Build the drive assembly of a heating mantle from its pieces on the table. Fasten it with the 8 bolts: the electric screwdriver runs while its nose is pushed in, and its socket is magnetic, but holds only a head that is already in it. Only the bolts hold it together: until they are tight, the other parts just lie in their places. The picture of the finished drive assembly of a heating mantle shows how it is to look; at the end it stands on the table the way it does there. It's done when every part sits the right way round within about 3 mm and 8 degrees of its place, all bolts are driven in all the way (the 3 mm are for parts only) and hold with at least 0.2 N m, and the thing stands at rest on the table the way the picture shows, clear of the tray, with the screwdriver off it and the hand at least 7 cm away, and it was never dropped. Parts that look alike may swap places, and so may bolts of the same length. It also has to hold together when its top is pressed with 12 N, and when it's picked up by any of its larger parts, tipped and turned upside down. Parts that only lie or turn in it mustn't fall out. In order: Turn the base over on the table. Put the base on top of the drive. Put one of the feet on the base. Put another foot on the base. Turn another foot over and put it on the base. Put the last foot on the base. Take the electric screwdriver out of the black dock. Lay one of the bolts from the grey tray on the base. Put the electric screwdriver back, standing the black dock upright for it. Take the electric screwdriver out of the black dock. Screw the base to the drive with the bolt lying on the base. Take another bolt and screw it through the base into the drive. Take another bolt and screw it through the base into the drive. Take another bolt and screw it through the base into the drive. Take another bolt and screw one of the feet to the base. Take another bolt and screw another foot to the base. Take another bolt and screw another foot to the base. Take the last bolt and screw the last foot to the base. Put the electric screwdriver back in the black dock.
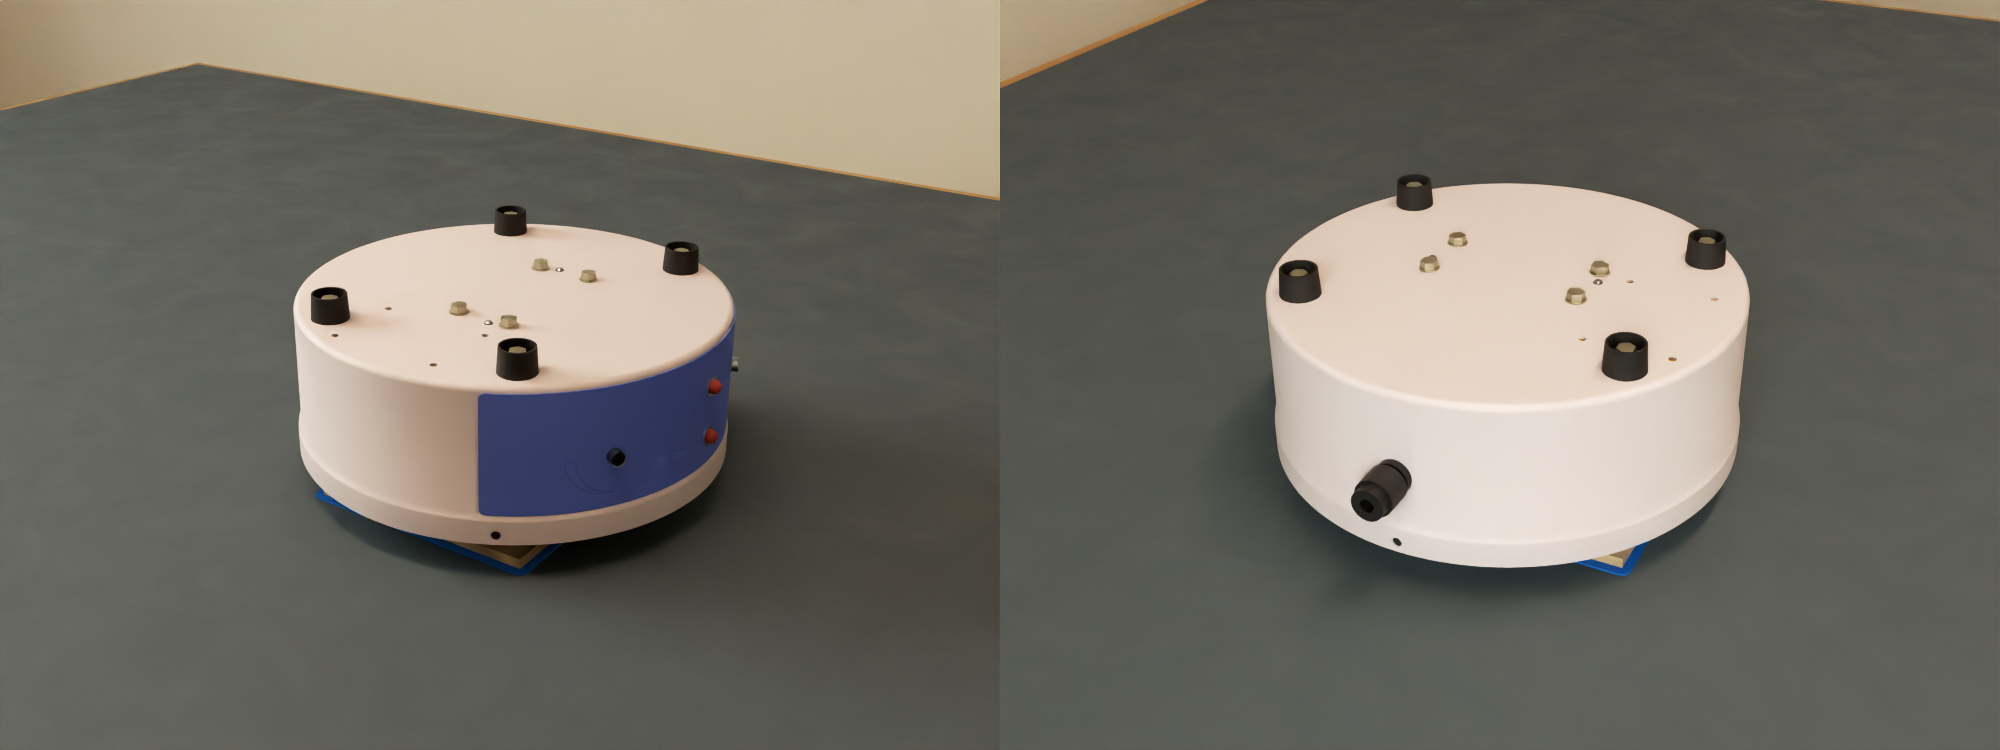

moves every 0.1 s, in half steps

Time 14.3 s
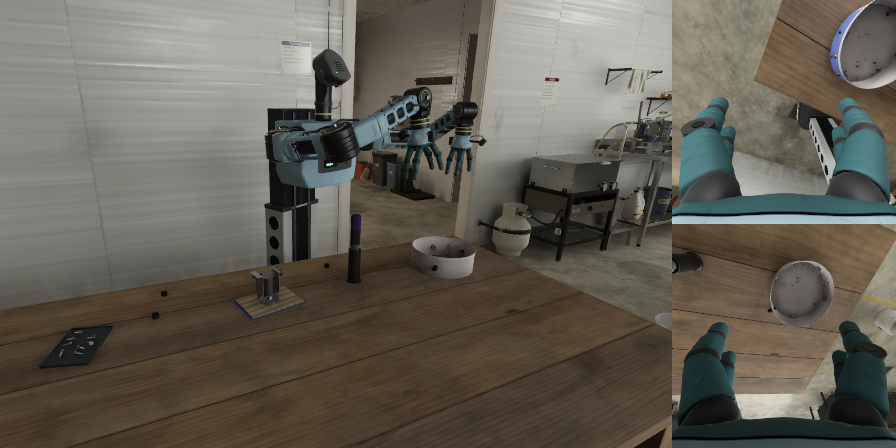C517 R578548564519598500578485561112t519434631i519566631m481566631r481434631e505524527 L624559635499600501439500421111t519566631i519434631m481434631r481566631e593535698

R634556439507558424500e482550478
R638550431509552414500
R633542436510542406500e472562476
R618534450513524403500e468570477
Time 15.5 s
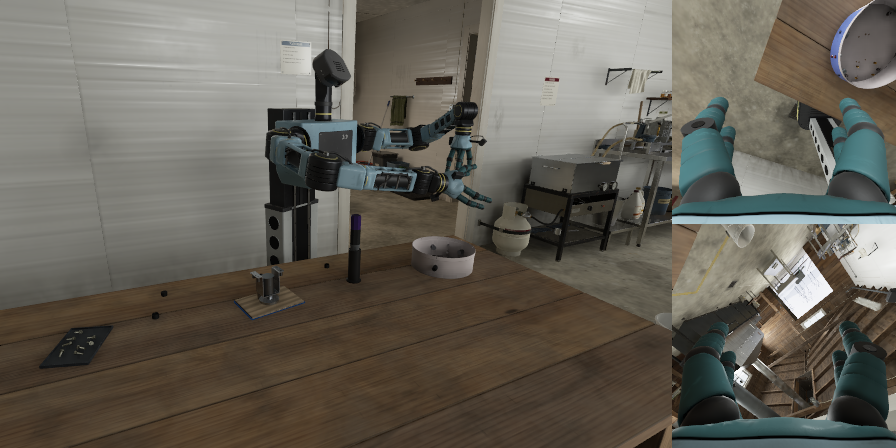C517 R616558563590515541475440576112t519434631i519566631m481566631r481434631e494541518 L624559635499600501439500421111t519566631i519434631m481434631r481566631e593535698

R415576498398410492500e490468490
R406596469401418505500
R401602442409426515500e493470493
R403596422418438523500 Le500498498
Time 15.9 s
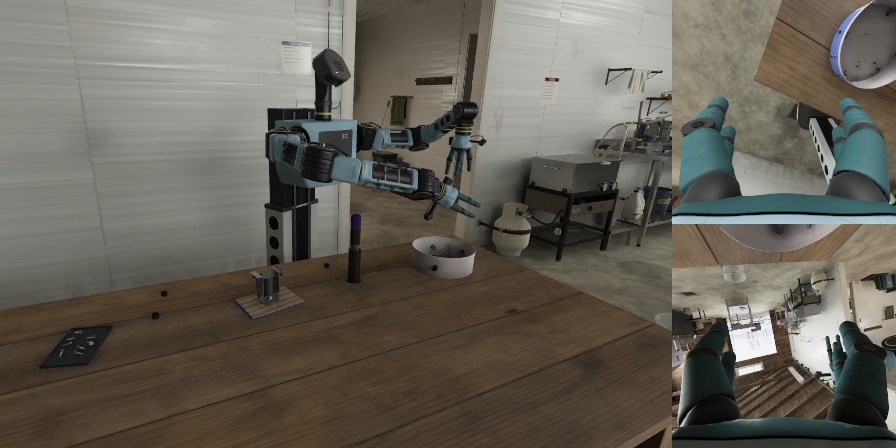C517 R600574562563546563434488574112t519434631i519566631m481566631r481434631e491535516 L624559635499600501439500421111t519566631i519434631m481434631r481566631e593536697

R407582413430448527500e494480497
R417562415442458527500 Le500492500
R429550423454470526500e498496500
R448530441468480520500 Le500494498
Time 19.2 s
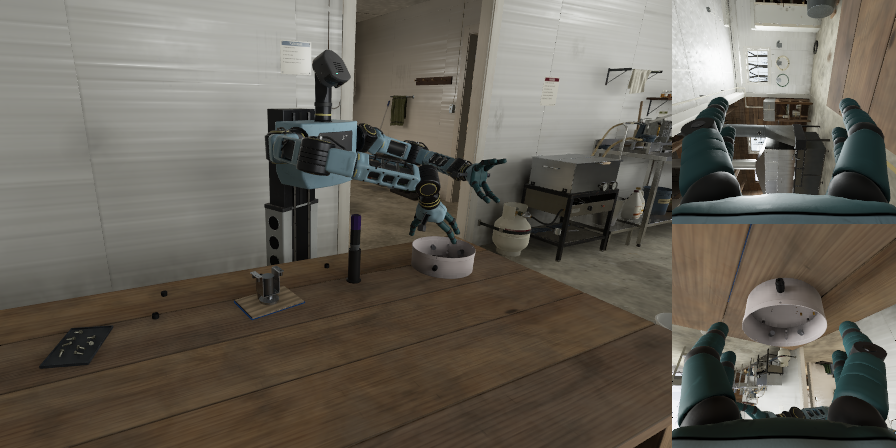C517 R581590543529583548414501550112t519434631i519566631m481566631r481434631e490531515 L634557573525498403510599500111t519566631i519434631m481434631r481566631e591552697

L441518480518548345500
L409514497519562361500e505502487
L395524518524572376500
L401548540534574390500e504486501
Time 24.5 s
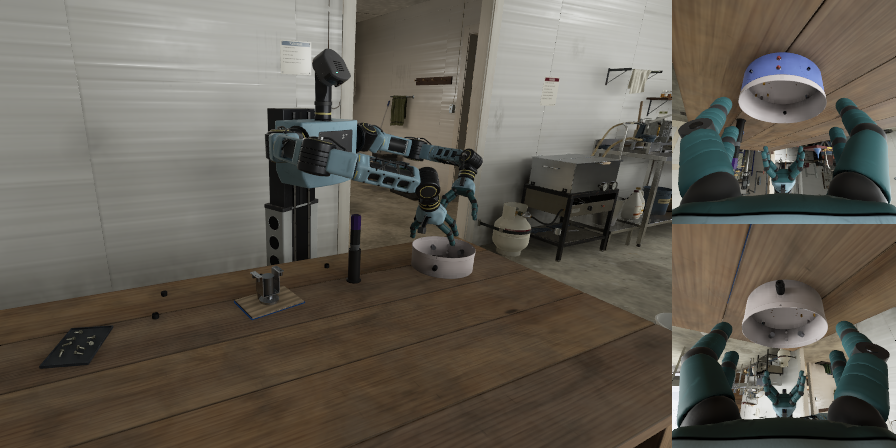C517 R582593543529583548414501550107t519439631i519562631m481562631r481438631e490532515 L618595605470581450587501450106t519561631i519438631m481438631r481562631e592547697

R499574506t500505501i500492502m500492502r500508502 L497568506t500495501i500508502m500508502r500492502
R497578506t500515502i500477503m500477503r500523503 L497574506t500485502i500523503m500523503r500477503
R499566504t500524501i500462499m500462499r500538499 L498566508t500476501i500538499m500538499r500462499
R497544504498502498500t500527500i500459496m500459496r500541496 L499544506t500473500i500541496m500541496r500459496
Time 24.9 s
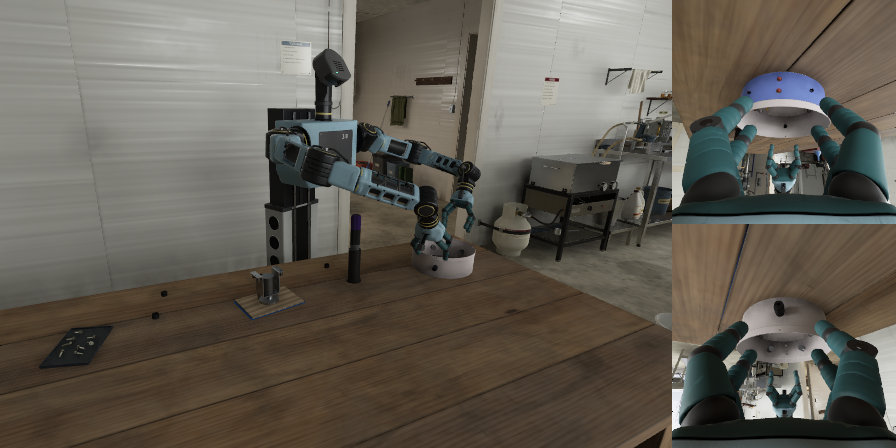C517 R582606544529583548414501550057t519460633i519533634m481533634r481467634e492538516 L618607606470581450587501450057t519540633i519467634m481467634r481533634e591551696

R498522502t500521497i500470493m500470493r500530493 L497522506t500479497i500530493m500530493r500470493
Rt500482498i500527498m500527498r500474498 Lt500518498i500473498m500473498r500526498
R498500502500500500500t500476499 Lt500524499
hold
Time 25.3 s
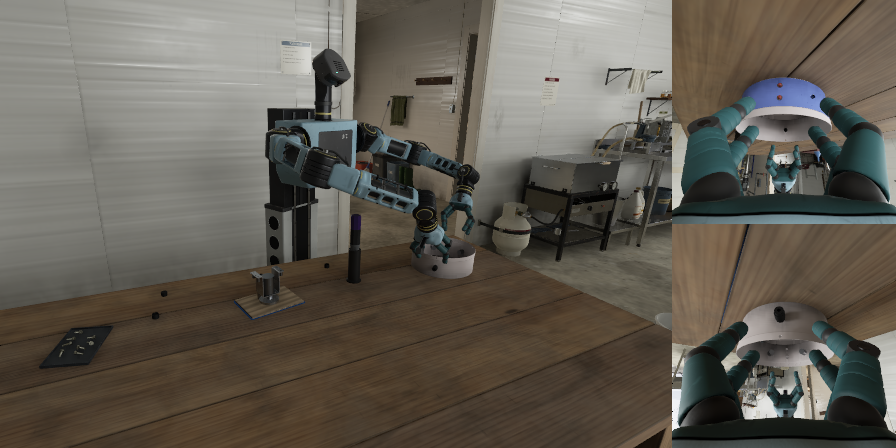C517 R582608544530583548414502551077t519451632i519544632m481544632r481457632e492540517 L618609607470581450587501450076t519549632i519456632m481456632r481543632e591552697

Rr500484499 Lr500516499
L498498500498500500500
Ri500502500m500502500 Li500498500m500498500
Lt500502500i500497500m500497500r500503500
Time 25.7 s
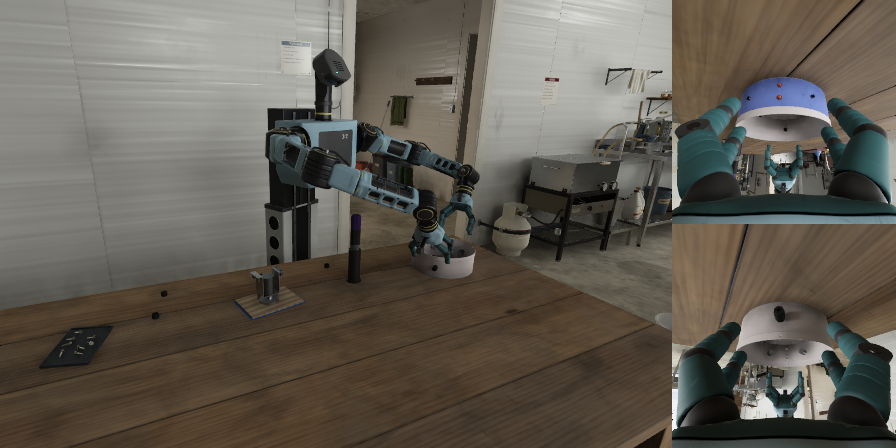C517 R582608544530583548414501551090t519447631i519553631m481553631r481447631e492540517 L618609607471581449587500450090t519553631i519446631m481446631r481553631e591552697

Li500498500m500498500
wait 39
R498504502 L496504497i500502500m500502500r500499500
R499520504 L491522492t500495501i500509501m500509501r500492501
R502538511 L487540485502500500500t500489501i500518501m500518501r500483501
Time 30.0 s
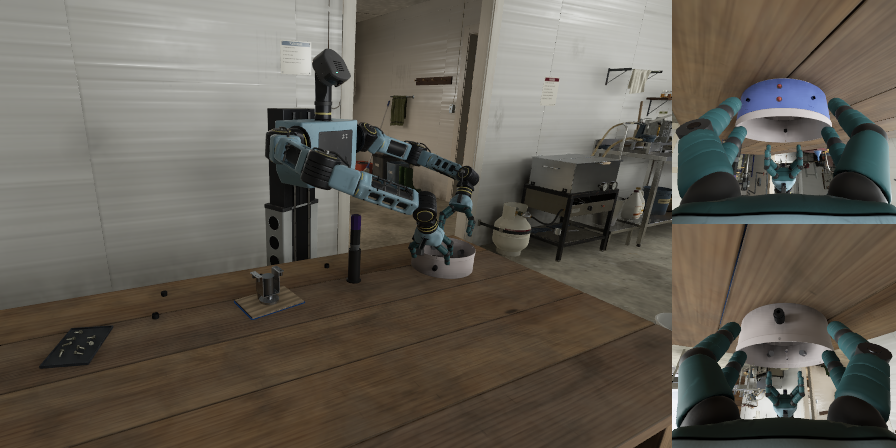C517 R582610545529583548414501551090t519447631i519553631m481553631r481447631e493540517 L617611606470581449587500450086t519552632i519450632m481450632r481551632e591552696

R503550515 L483550480t500485501i500523501m500523501r500478501
R504550519 L484550479t500503499i500494499m500494499r500505499
R504540519 L485542481
R505528517 L487530481
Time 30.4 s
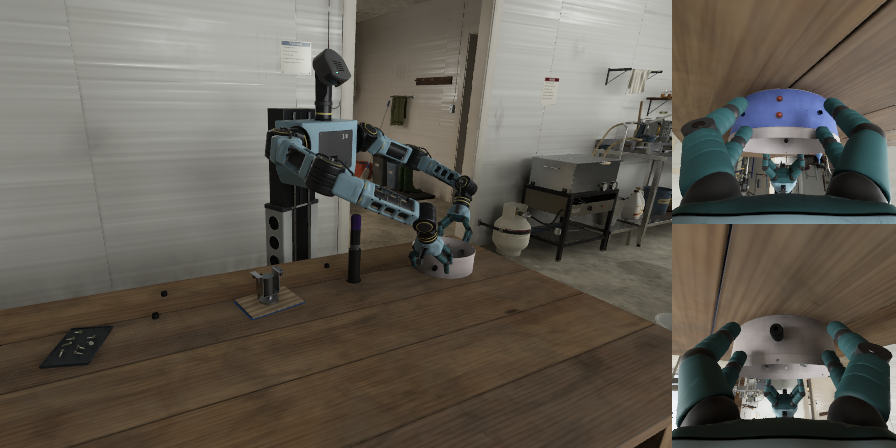C517 R583618548529583548414501551090t519447631i519553631m481553631r481447631e495545520 L615620602470581450587501450083t519551631i519452632m481452632r481549632e591556693

R506514513 L491516484
R504506511 L491506484
R502500511 L492500486
R500498510 L492498488
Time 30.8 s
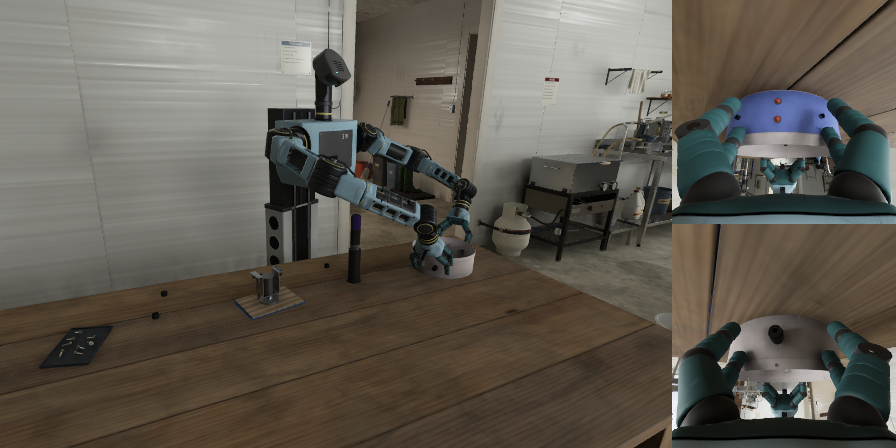C517 R585619550529583548414501551090t519447631i519553631m481553631r481447631e497547521 L614621600470581450587501450089t519553631i519447631m481446631r481553631e591558691

hold
hold
R499498504r500501500
L493496493m500502501
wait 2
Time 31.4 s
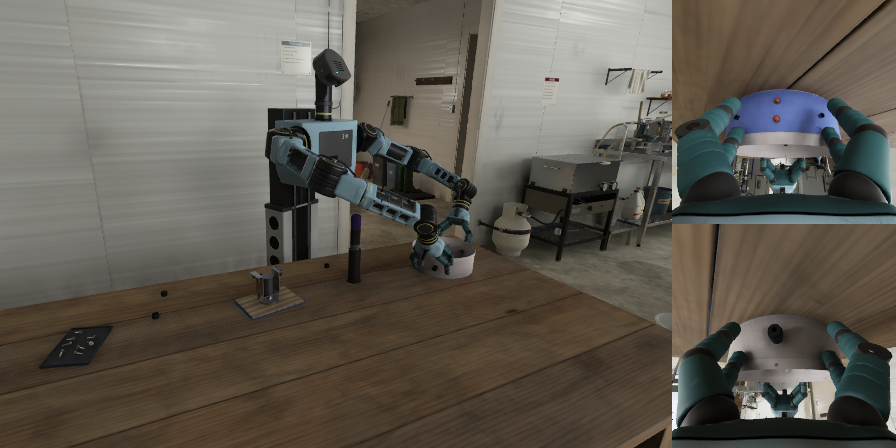C517 R585619550530583548414501551090t519447631i519553631m481554631r481446631e497546521 L614621600470581450587501450089t519553631i519447631m481446631r481553631e591558690

Rm500499500r500501500
R499496506 L493496493m500503501r500499500
R502492511 L490492488
R502486513r500502500 L489484486m500504501
R502476513 L490474488
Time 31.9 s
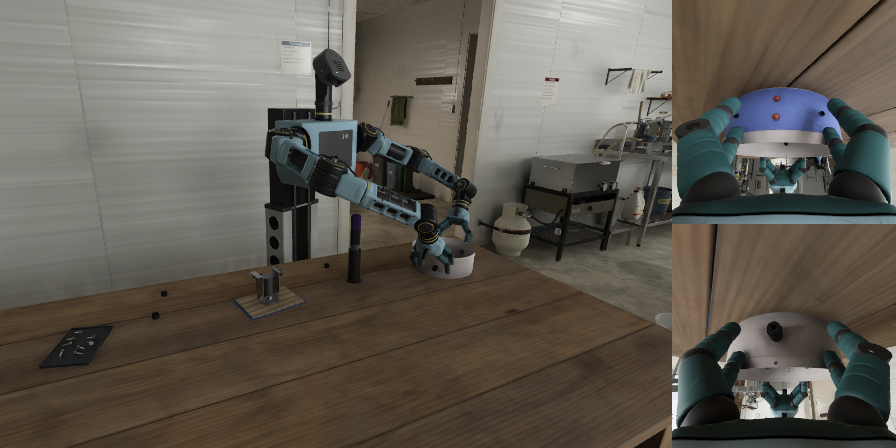C517 R585619550529583547414501551090t519447631i519553631m481554631r481445631e497546521 L613621599470581450587501450089t519553631i519447631m481445631r481554631e591558690

R500466510502500498500 L492464490498498500500
R500458510504500499500 L491458492496498501500
R500454510509500496500r500504501 L490454490493498505500m500505501r500498501
R500452510513500494500 L492452490490500508500m500506501r500497501
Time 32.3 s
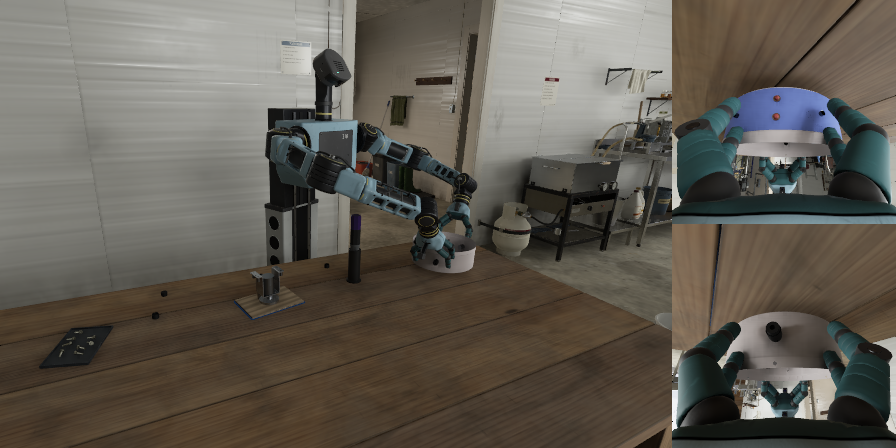C517 R585613550530582549414501551090t519447631i519553631m481555631r481445630e496543519 L613615599470580449587501450089t519553631i519447631m481444631r481554631e591556692

R500450510518500493500m500497501 L490450490486500511500m500507501
R498450510522500490500r500505502 L490448488479500514500
R496450511529500487500m500496501r500506502 L488450488474500519500m500508501r500496501
R496454511533500486500r500507502 L488452488471500523500r500495501
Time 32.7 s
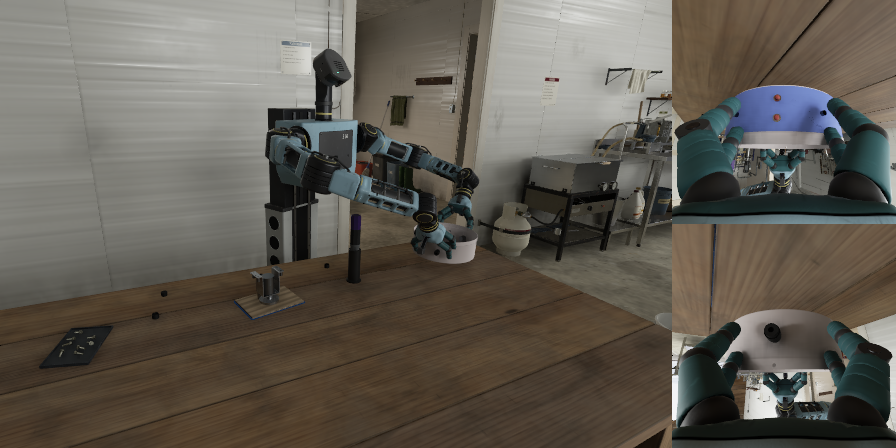C517 R585605550535574558415499552090t519447631i519553631m481555631r481443630e492544517 L613607598464572441587503450089t519553631i519447631m481445631r481556631e591555694

R493456513540502485500m500495501r500509502 L486454487468500526500m500508501r500494501
R493460513542504486500r500510502 L487458485468500530500m500509501
R493464513545506486500m500494501r500511502 L489464484467500532500r500493501
R493470513545506488500r500512502 L489468484469500535500m500510502r500492501
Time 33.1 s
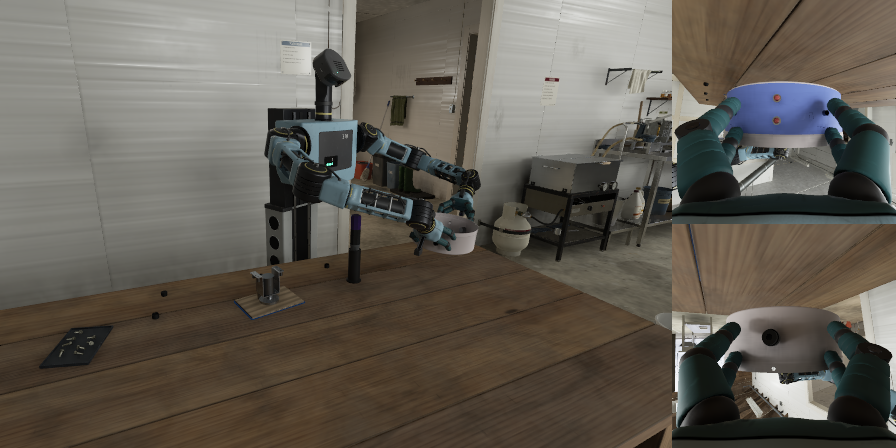C517 R584597551542555572416493554090t519447631i519553631m481555631r481443630e486550516 L612600597453552429586509449089t519553631i519447631m481444630r481556630e590557694

R493476515545508488500m500493501 L489476484471500535500m500511502r500491501
R493484515545508490500r500513502 L487482483472500537500m500512502
R493490515546510493500m500492502r500514502 L487490485476498538500r500490502
R493494515545510499500m500492502r500515502 L487494483482498539500m500513502
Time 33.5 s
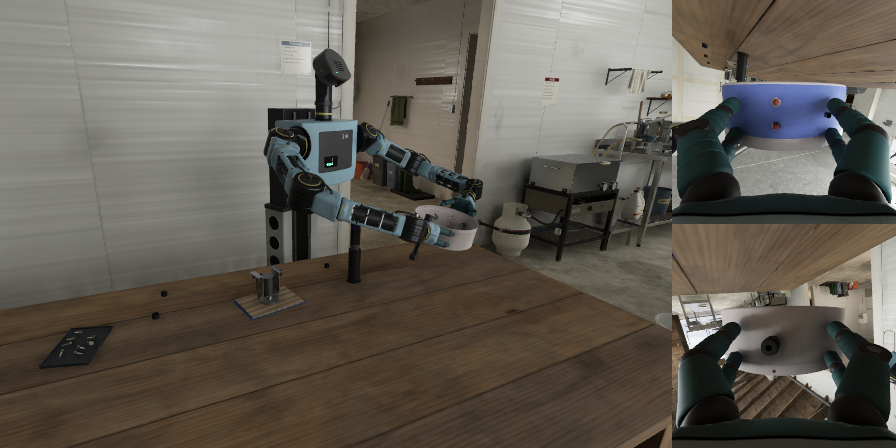C517 R583594551549531581419483556090t519447631i519553631m481556630r481443630e482558517 L611596595444528422583519447089t519553631i519447631m481444630r481556630e589563691

R491496515544512503500m500491502r500516502 L489496484486498542500m500514502r500489502
R491496515544514504500m500490502 L487496483490496543500m500514503r500488502
R491496515543514508500r500516502 L487496485496496542500m500515503
R491492515540512516500m500489502r500517502 L487492485504498542500r500487502
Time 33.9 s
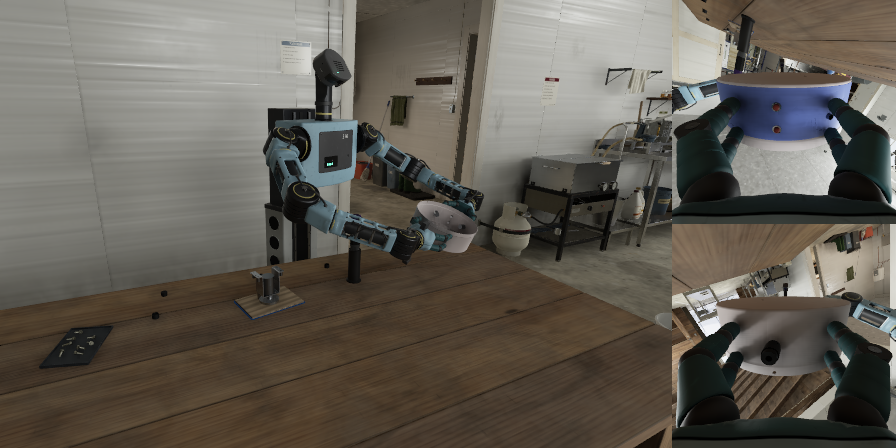C517 R581594551556513582424468557091t519446631i519553631m481555631r481444630e478565519 L610596593441510420578533447091t519554631i519446631m481445631r481556630e587568686

R493488515537510521500r500517502 L487490485512500541500m500514502
R493486515535508527500t500502500i500499500m500490501r500517502 L487488483516500542500i500501501m500514502r500487503
R493486515533506529500r500518502 L487486483521502541500t500497501r500486503
R493484515533504531500t500503501 L487484485523502539500i500502501
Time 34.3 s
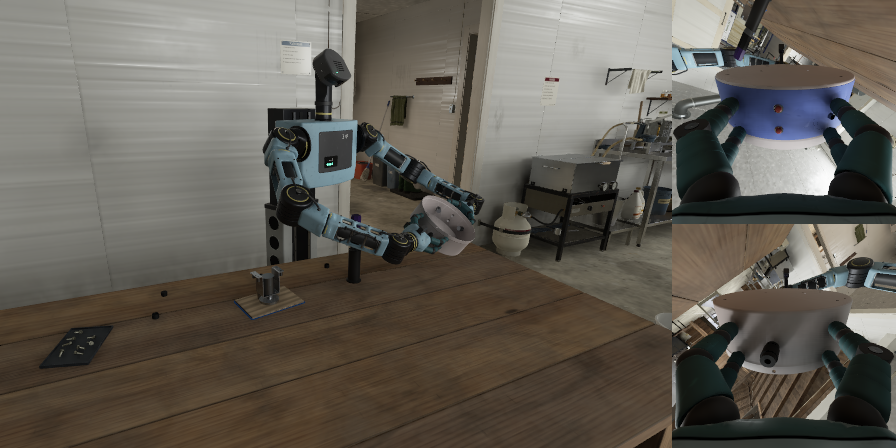C517 R580593551562504579437442552093t519445630i519554631m481553631r481445631e474566518 L610595592440501420565558452094t519556630i519445631m481447632r481555631e587569684

R493484515530502532500 L487484485525504538500t500496501r500486502
R495482513532502533500t499504501r500518502 L486484487525504538500t499495502i500503501m500512501
R495482513532500533500i500498501 L486484487527504538500t500494501i500506501m500507500r500492501
R495482513532500533500r500518502 L484482487527504538500t500491502i500511502m500509501r500490502
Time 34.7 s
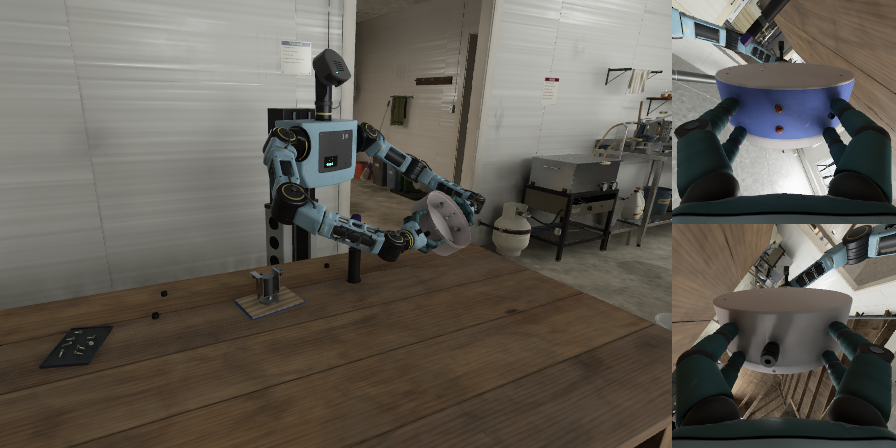C517 R578592550563504577454422542093t518445630i519554631m481552631r481446631e471564516 L609593592439500421549579463094t519556631i519446631m481448632r481554631e588567683

R495482513530500532500t500505502i500497501 L484482487527504538500t500491501m500508501r500491501
R496484511532498533500m500492501 L484482489527502538500
R498486512532498533500 L484486489527502538500i500510501
R498486512532498533500t500505501 L482488488527500538500
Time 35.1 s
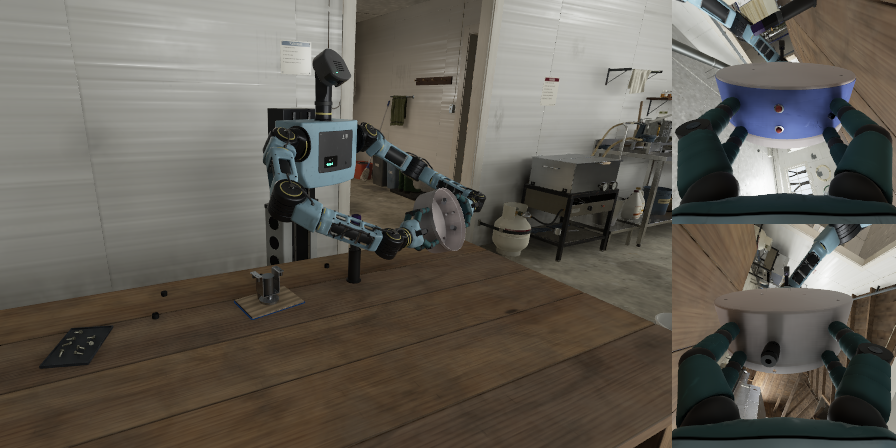C517 R577591550563504577471409529093t518446631i519554631m481552631r481447631e470562515 L609591591438501421532592476092t519555630i519446631m481449632r481554631e589566683

R498488512530498532500i500496500 L482488488527500538500
R498488510532498533500t500506501m500493501 L482490488527500538500t500493501i500508501m500505500r500493501
R498490510532498533500i500496501 L482492490527502538500t500494501i500506501m500503500r500495501
R498492510532498533500i500495501 L484494489525500538500t500495501i500504501m500501500r500496501
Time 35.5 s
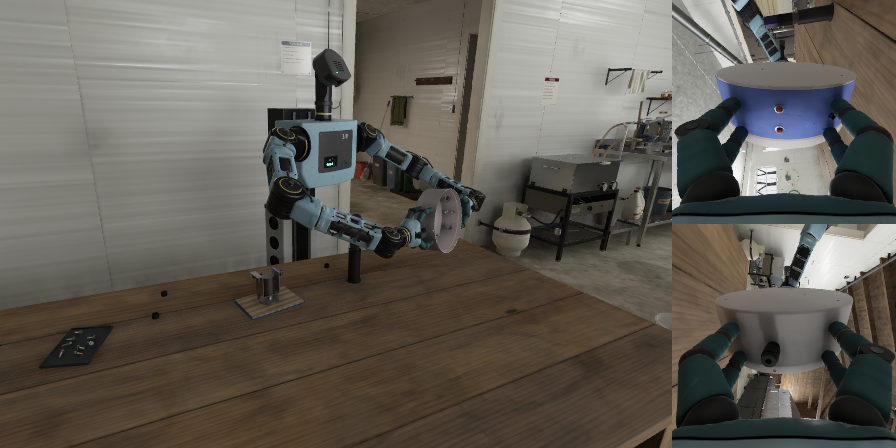C517 R576590550563504578495401509092t518446631i519554631m481553631r481447631e469559514 L608590591438501422508600495093t519556630i519447631m481449631r481555631e590564684

R498494512532500533500 L483496491525500538500i500503501r500497501
R498496512532500533500t500506501r500516501 L482498490527500538500t500496502i500502501m500499501
R498498512532500533500 L482498490527500538500m500499500r500497500
R496500509533500531500i500494501 L482500488527500538500
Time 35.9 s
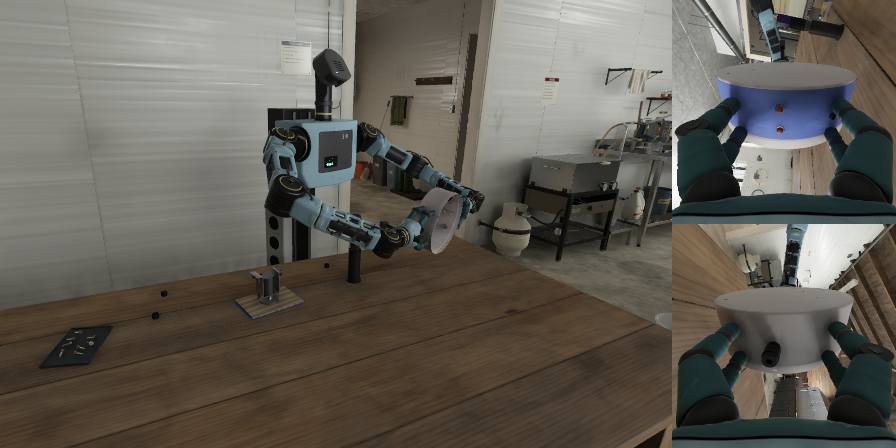C517 R575591550562504578517402491092t518446631i519554631m481552631r481448631e469558513 L607590591438501422486598513094t519557630i519446631m481448632r481556631e590564684

R498502510533500531500r500515501 L482502488527500538500t500492501i500507501m500505500r500492501
R498502510532500533500 L482504488527500538500t500490502i500509501m500508501r500489502
R498502512532500533500m500494501r500514501 L482504490527498538500m500507501
R498504512532500533500t501506501i500493502 L482506490527498538500t500490502i500509501
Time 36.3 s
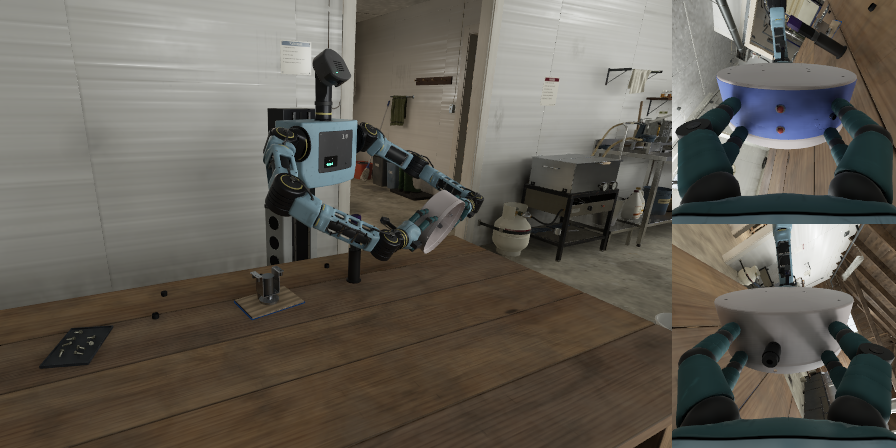C517 R574593549562503579537411474092t518447631i519554631m481552631r481449631e469557513 L606591590437502422465589530093t519557630i519447631m481449632r481555631e590563684

R496504511532500533500 L482506490527498538500
R498506510532500533500r500513501 L482508490527498538500
R498506510530502532500i500492501m500495501 L482508490527498538500
R498506510530504534500r500512501 L482506490528496536500t500491502i500508501m500505501r500491502
